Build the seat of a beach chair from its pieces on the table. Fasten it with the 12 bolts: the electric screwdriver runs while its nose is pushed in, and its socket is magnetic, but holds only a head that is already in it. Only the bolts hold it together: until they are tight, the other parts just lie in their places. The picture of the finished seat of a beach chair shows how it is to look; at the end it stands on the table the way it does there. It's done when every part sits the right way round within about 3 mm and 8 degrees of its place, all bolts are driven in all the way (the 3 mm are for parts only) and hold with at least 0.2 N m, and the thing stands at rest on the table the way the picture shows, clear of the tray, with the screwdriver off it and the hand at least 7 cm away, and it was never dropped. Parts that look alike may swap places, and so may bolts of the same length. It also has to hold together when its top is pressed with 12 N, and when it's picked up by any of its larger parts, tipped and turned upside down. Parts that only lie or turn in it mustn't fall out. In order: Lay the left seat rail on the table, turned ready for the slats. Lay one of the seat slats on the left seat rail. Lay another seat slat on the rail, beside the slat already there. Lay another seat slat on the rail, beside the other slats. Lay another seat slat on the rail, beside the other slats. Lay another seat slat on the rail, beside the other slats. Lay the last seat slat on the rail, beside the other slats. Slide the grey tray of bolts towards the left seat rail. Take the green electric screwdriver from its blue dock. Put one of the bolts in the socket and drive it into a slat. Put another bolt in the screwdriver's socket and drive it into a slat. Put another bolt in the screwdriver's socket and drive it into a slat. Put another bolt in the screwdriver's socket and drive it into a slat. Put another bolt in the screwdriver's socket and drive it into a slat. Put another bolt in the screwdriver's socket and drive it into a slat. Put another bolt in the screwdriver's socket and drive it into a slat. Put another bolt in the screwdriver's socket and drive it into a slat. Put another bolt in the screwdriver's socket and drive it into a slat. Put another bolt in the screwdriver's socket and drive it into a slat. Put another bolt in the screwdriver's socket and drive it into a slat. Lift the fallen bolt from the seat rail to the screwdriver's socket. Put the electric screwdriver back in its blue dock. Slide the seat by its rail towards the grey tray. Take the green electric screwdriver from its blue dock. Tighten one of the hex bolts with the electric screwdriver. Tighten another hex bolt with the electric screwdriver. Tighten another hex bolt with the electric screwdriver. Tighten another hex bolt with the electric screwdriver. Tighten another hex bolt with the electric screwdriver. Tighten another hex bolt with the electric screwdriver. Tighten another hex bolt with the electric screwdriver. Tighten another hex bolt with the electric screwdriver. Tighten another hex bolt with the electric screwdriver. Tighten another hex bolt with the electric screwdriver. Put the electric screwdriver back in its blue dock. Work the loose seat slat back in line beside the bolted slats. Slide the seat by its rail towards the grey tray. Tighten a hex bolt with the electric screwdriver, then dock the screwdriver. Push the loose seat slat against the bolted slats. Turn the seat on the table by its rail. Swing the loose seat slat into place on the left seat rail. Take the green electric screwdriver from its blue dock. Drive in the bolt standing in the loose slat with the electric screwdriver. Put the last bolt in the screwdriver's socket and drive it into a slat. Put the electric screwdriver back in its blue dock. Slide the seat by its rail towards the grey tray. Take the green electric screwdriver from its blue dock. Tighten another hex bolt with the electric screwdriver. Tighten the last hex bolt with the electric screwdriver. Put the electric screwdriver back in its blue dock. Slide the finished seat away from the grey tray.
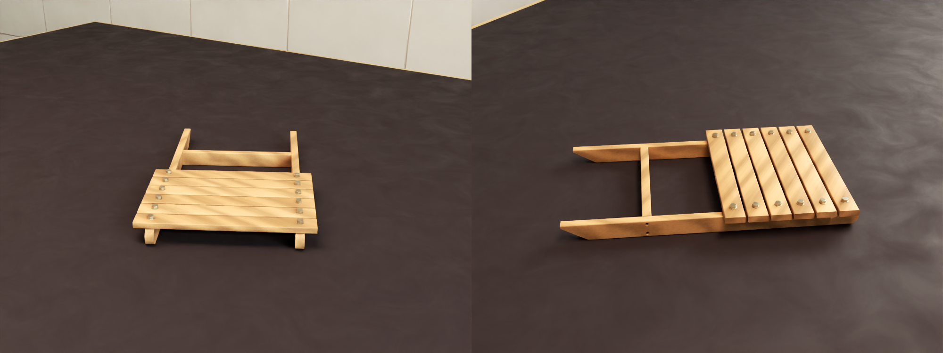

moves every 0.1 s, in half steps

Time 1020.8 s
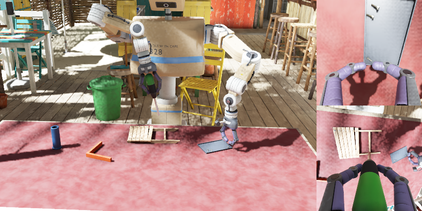C522 R495644647523597496597476494028t500478645i500523646e430555667 L590704623500600500454500589012t500514630i500486630e617610662

hold
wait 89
L499498503
L498508501
L496518500
L496520500
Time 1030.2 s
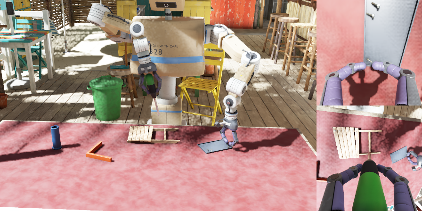C522 R495644647524597496597476495028t500478645i500523646e430555667 L589706622500600500454500589012t500514630i500486630e616611662

L498514501
L499508503
hold
hold
hold
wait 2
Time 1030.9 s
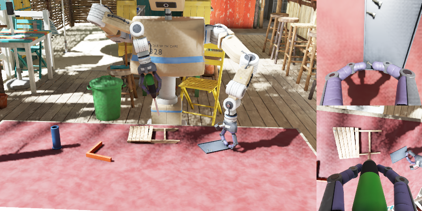C522 R495644647524597496597476495028t500478645i500523646e430555667 L589709622500600500454500589012t500514630i500486630e614612662

L499500503
L498502504
L495502507
L494498510
L495496512500498500500
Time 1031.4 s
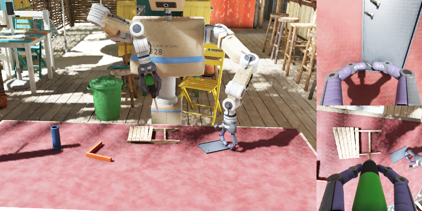C522 R495644647524597496597476495028t500478645i500523646e430555667 L589710623500600500454500589012t500514630i500486630e615613662

L495496512i500500501
L494498510
L494498510
L494498510
L496496509
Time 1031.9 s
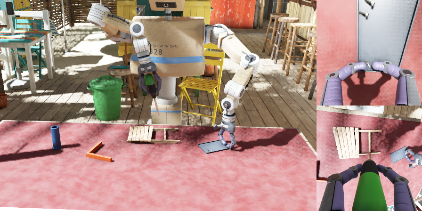C522 R495644647524597496597476495028t500478645i500523646e430555667 L588710625500600500453500588012t500514630i500486631e616613663

hold
hold
hold
hold
L499498503
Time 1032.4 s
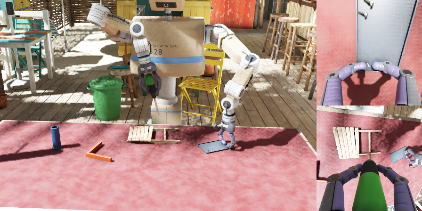C522 R495644647524597496597476495028t500478645i500523646e430555667 L588710625500600500453500588012t500514630i500486631e616613663

hold
L500500500
hold
L499498503
L499500503
L499502503
L500502504
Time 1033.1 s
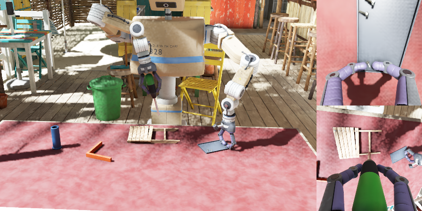C522 R495644647524597496597476495028t500478645i500523646e430555667 L588710625500600500453500588011t500514630i500487630e615614663

L500502504i500498501
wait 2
Lt500497500i500501502
L500500504t500495500i500503502
hold
L500498504t500496500i500504501
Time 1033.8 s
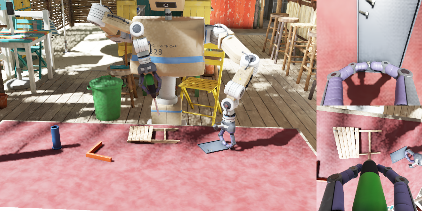C522 R495644647524597496597476495028t500478645i500523646e430555667 L588710625500600499453501588004t500510630i500490630e616614663

Lt500496500i500504501
Li500504500
Lt500496500i500504500
Lt500498498i500504497
hold
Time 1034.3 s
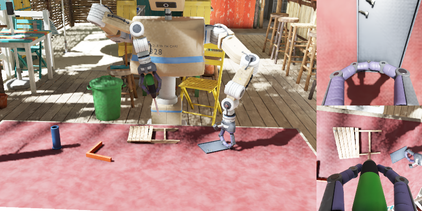C522 R495644647524597496597476495028t500478645i500523646e430555667 L588710625500600500453500588000t500507630i500493631e616614663

Lt500497498i500506497e494514501
Lt500496498i500507497
L499498503
Lt500495497i500508496
Li500509495
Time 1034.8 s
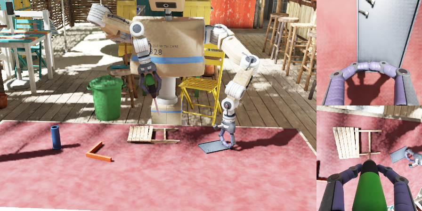C522 R495644647524597496597476495028t500478645i500523646e430555667 L588710625500600500453500588000t500507630i500493630e616615663

Lt500494496
Li500510494
L498482504t500493496i500511494
L495460503t500493495i500512493
L482438506500504507500t500493495
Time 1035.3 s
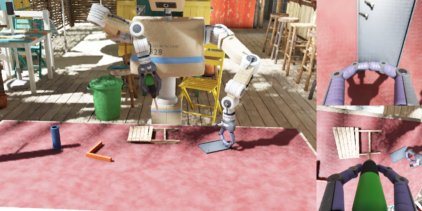C522 R495644647524597496597476495028t500478645i500523646e430555667 L588707625500600500453500588000t500507630i500494630e617614663

L465424511500508516500t500492495i500513492
L447424517501510525500t500491494i500514491
L433430520501514534500
L422442524500518544500i500515490
L418460526499518549500t500490493i500516489
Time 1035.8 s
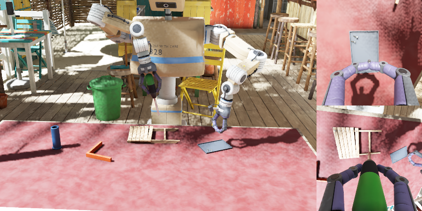C522 R495644647524597496597476495028t500478645i500523646e430555667 L573690629476597500464491593000t500507630i500494630e625609666

L415474528497520555500
L409486530495520559500i500517488e520530530
L404492530491520561500
L402494531488518560500
R498496504 L401496532487516561500
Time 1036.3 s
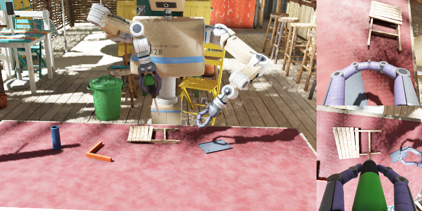C522 R495644647524597496597476495028t500478645i500523646e430555667 L549686636433574503487484598000t500507630i500494630e629617674

L401496532486514559500
L402498531484512556500
L402498531483510551500
L404500530485506546500
L404502526488504539500
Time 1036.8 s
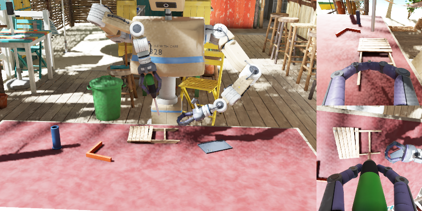C522 R495644647524597496597476495028t500478645i500523646e430555667 L523685643408538505503495600000t500506630i500494630e621633680

L412506519491502528500
L425508511496500516500t500490493
L442506508497500506500
L462504506t500492494i500514490
L478502506t500494496i500510493
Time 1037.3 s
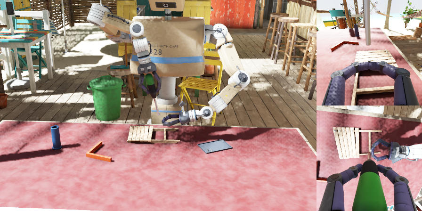C522 R494644647524597496597476495028t500478645i500523646e430555667 L505686646403524505505500600000t500506630i500494630e608640679

Lt500497498i500507495
Lt500498499i500504497
hold
Li500505496
L498498501t500497498i500506496
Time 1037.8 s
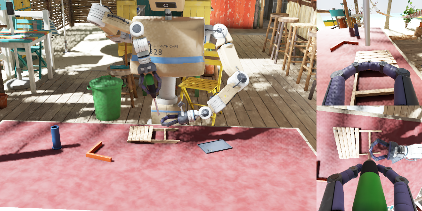C522 R494644647524597496597476495028t500478645i500523646e430555667 L504687646403525505505500600000t500507630i500494630e608641680

Lt500496498i500508495
hold
Lt500495497i500509494
Li500510493
Lt500494497i500511493
Lt500494496i500511492
Lt500493496i500512492
Li500513491
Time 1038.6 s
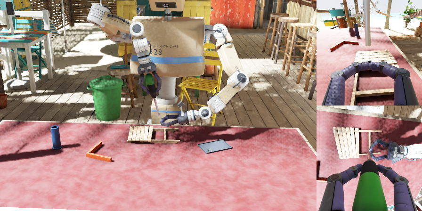C522 R494644647524597496597476495028t500478645i500523646e430555667 L504687646403525505505500600000t500506629i500494630e608641679

Lt500493495i500514490
Lt500492495
Li500515489
Lt500491494i500516488
hold
Lt500490494i500517487
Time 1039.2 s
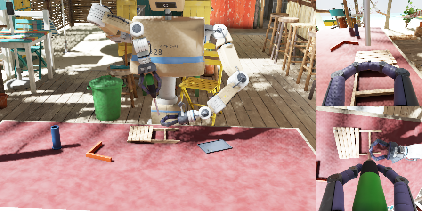C522 R494644647524597496597476495028t500478645i500523646e430555667 L504687646403525505505500600000t500505629i500494630e608641679

Lt500492495i500516489
R502500503 Lt500494497i500512492
R506514506 Lt500497498i500509494
R510526506 Lt500499500i500506496
R509526504
R505516501
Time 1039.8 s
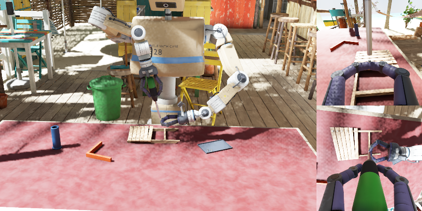C522 R496649648523597496597476495028t500478645i500523646e432558665 L504687646403525505505500600000t500506630i500495631e608641679

L499496503t500498499
R499498503 Le501496495
hold
L501496502
hold
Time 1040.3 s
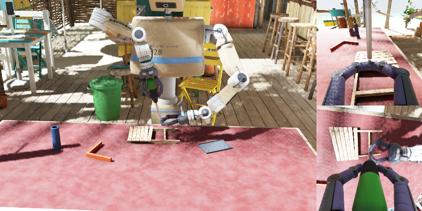C522 R497650648524597496597476495028t500478645i500523646e432559665 L504687646403525505505500600000t500506630i500495631e608640679

hold
hold
R499496503
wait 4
R498500501
R500502500 Li500506495
R501502502
R499500503
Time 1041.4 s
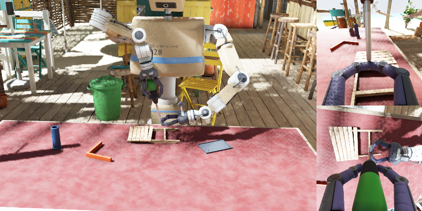C522 R497651647524597496597476495028t500478645i500523646e432560665 L504687646403525505505500600000t500506630i500495631e608640679

R499500503 Lt500499500
R499500503
R500500504
R500502504
hold
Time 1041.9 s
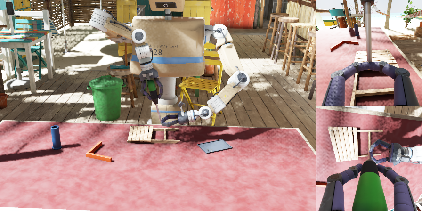C522 R497652648524597496597476495028t500478645i500523646e432560664 L505687646403525505505500600000t500506630i500494631e608640679

R501502502
R501504502
R501506502
hold
R500504504
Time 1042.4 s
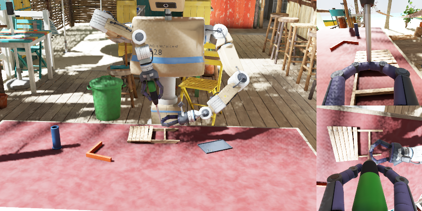C522 R497652647524597496597476495028t500478645i500523646e433561664 L505687646403525505505500600000t500506630i500494631e608640679

Lt500498499
Lt500496498i500508494
hold
Li500506497
R499498503 Lt500495496
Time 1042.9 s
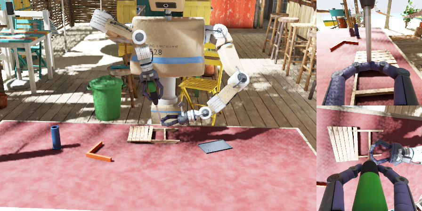C522 R497653647523597496597476495028t500478645i500523646e433561664 L505687646403525505505500600000t500507631i500495629e608640679

R499496503 Li500507497
R499494503 Lt500494496i500507496
R499494503 Li500508495
Lt500495497i500506496
L499498503500500500500i500507496
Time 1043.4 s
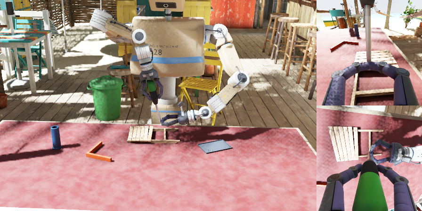C522 R497652647523597495597477495028t500478645i500523646e433561664 L504687646403525505505500600000t500506629i500496630e608640679

Lt500495497i500508495
Lt500494497i500509495
Lt500494496i500510494
Lt500493496
R499496503 Lt500495496i500509494
R498494501 Lt500501498i500501497
R498492501 Lt500507500i500493500
R499492503 Lt500509501i500490501
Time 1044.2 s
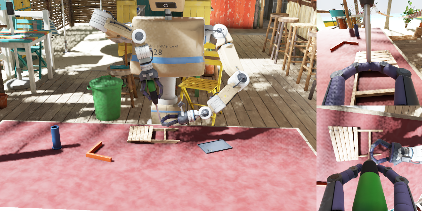C522 R497652647523597496597476495028t500478645i500523646e432561664 L504687646403524505505500600000t500509629i500493629e608640679

R490490499499500503500e500490504
R472488491500500507500
R457496474501500513500 L508496502
R455512454501500522500 L524492502501498497500
R463530448502500527500 L536500507500496493500
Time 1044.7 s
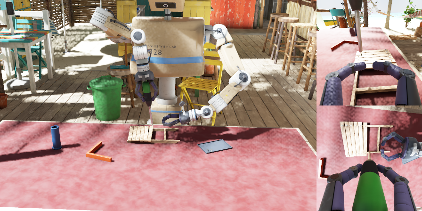C522 R488653640512599497599488495028t500478645i500523646e434559665 L507686646403526504504499600012t500515630i500486630e610640680

R477542456501500525500 L539520519498496489500
R487542473499498519500 L529536527498496489500
R492534491500500512500 L513540530499496491500
R496522500499500505500 L501534525500496493500
R498510504 L497528518500498496500
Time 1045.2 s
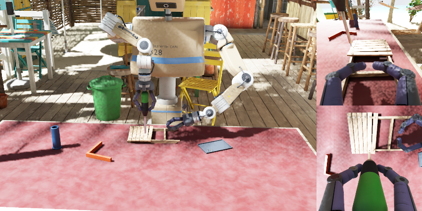C522 R485663635500600497600500495028t500478645i500523646e445565662 L512695652406533501501500600012t500515630i500486631e615642685

L497516511
L499506505499500498500
hold
hold
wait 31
R499502503
